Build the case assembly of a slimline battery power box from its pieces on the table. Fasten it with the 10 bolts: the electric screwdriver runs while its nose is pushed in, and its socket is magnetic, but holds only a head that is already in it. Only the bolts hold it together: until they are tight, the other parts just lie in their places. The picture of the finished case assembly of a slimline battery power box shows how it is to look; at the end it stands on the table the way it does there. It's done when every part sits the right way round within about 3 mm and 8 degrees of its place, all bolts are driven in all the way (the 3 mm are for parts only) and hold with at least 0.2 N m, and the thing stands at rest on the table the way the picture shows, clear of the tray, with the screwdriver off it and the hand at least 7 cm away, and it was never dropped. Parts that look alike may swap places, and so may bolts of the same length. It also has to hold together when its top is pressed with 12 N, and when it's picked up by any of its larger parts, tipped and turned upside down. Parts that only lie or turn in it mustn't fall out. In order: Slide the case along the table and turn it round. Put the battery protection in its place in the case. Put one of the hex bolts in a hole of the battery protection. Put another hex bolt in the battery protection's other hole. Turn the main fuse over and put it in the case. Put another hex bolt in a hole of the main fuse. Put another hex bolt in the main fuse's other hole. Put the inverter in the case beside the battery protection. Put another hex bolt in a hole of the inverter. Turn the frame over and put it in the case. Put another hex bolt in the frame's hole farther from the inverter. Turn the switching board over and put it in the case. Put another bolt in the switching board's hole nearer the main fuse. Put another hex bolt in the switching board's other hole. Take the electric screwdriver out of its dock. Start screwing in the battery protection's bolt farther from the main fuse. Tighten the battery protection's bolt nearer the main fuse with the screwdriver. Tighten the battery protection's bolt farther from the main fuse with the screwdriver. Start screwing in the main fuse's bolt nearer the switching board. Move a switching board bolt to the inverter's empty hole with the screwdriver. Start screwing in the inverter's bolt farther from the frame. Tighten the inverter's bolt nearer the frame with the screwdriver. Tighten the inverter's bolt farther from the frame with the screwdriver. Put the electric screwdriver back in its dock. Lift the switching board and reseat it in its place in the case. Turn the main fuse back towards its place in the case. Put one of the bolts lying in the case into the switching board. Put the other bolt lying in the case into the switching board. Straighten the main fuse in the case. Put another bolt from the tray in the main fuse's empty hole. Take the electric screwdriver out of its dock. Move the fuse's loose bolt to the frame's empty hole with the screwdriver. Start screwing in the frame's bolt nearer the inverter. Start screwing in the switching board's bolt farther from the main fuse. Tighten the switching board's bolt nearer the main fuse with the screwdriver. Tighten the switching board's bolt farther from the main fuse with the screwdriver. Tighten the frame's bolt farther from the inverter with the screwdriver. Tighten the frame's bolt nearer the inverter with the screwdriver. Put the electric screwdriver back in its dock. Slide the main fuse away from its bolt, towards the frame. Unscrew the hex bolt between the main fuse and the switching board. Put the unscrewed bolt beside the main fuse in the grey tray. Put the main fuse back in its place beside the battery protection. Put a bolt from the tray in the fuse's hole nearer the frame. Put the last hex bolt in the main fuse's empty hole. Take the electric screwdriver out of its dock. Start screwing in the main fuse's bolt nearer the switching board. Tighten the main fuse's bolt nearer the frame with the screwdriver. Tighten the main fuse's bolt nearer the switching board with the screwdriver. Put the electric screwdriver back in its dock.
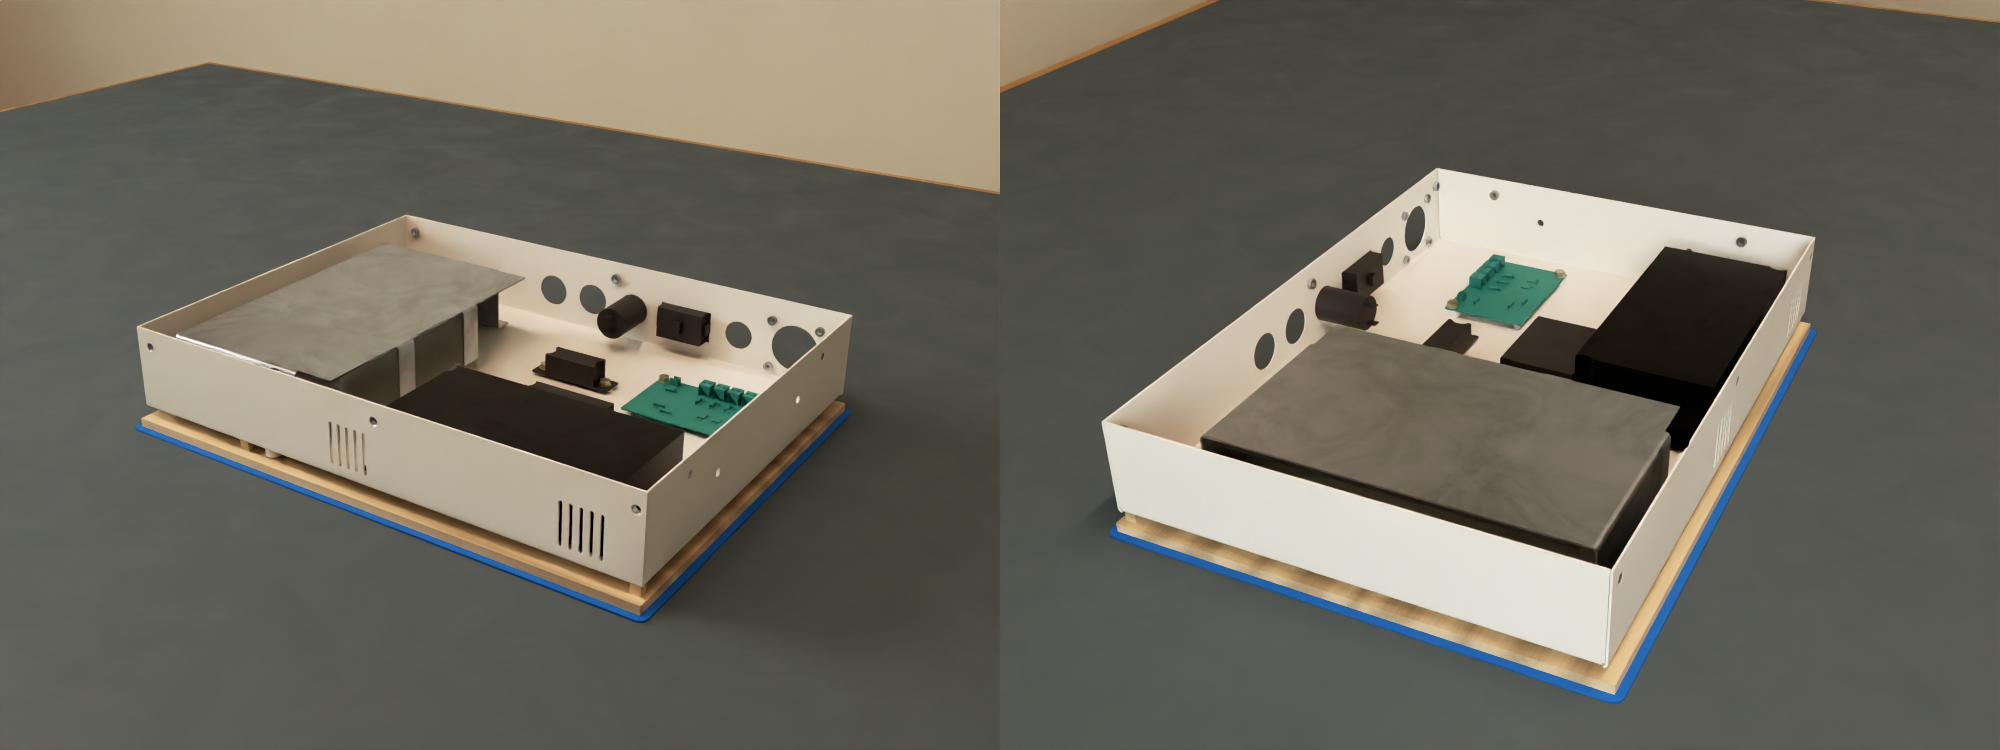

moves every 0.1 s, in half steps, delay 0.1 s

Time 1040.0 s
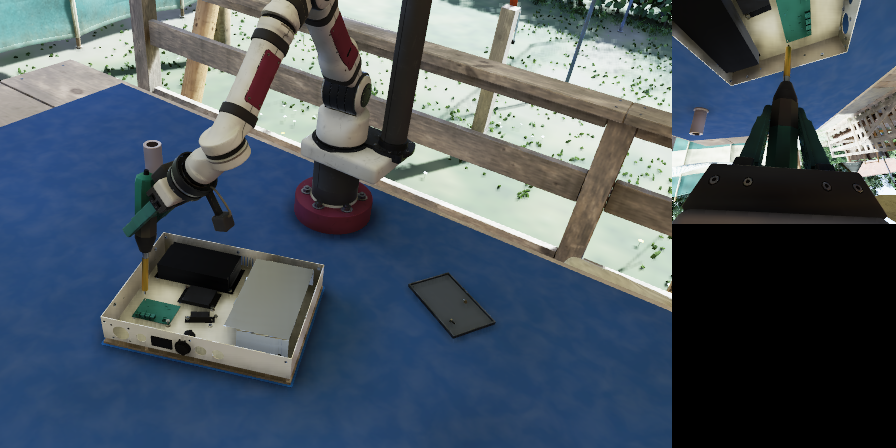C536 R435657454440577520449482416034

R504504515488500503500
R504502515488500503500
R505504516488500503500
R505504516486500505500
R508504516488502503500
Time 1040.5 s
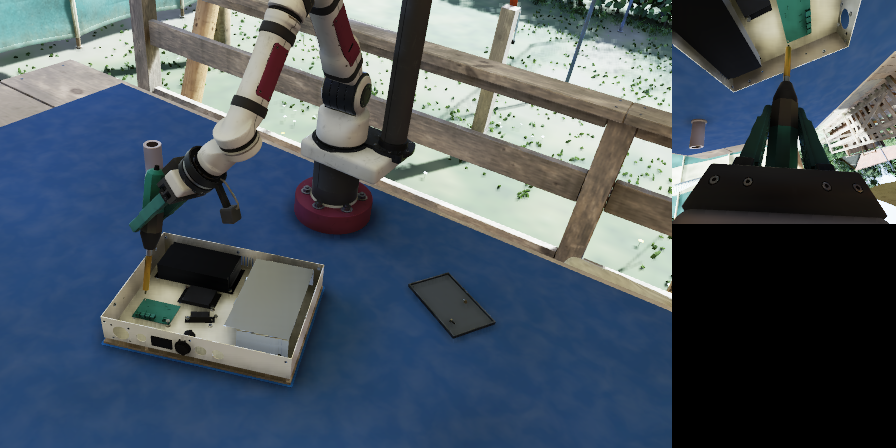C536 R436658458437577511450470419034

R508504516488502503500
R505504516488500503500
R504510508492500501500
R500518497
R499516494
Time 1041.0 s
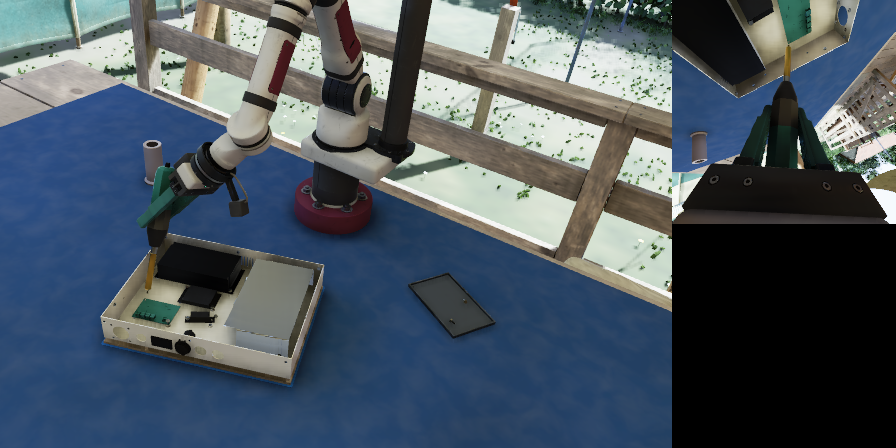C536 R438660461434576502451459423034

R500506497
hold
hold
hold
hold
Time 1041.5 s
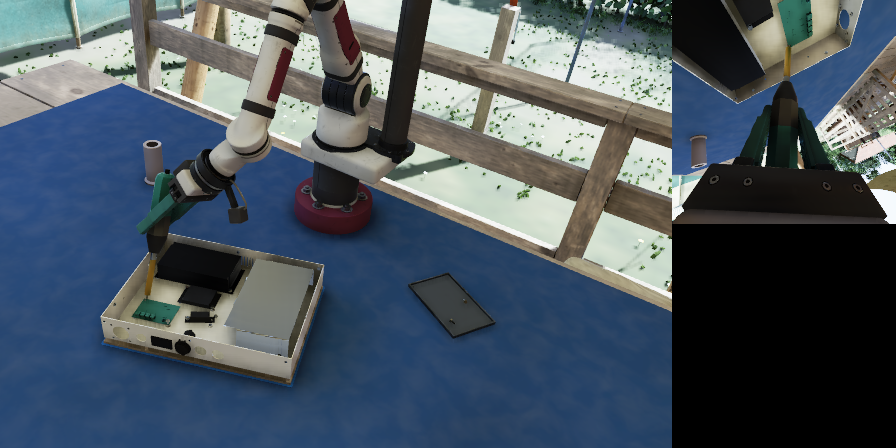C536 R437662461434576502451459423034

hold
hold
hold
R500502497
R500504497
